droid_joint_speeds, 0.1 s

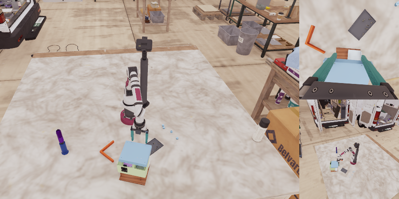R joints -47 25 94 -20 72 5, 283 304 196, 0 0 -100, -38 92 0, 80. Camera 1042 869 1292, -65 -43 -63, -57 82 3

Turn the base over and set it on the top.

[0.03, 0.06, -0.06, 0.00, 0.00, -0.03, 0.00]
